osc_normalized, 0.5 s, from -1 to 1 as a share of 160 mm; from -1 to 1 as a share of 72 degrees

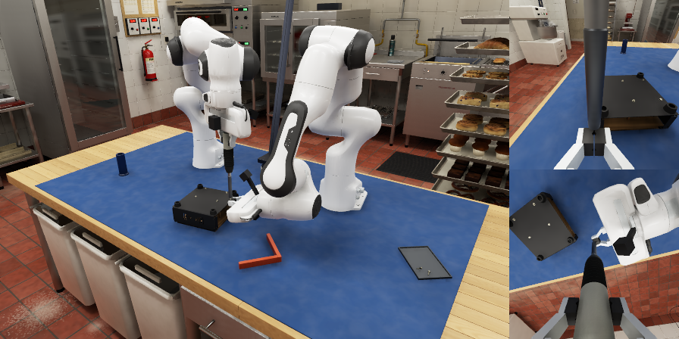R 490 188 355, 2 -1 -100, 28 96 -1, 30. L 490 196 149, 17 -97 -17, -99 -17 0, 1. Camera 1257 891 717, -72 -57 -40, -61 79 -3

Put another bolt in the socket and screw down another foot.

[0.014, 0.001, 0.007, -0.001, 0.002, -0.264, 1.00, 0.000, 0.000, 0.000, 0.000, 0.000, 0.000, 1.00]
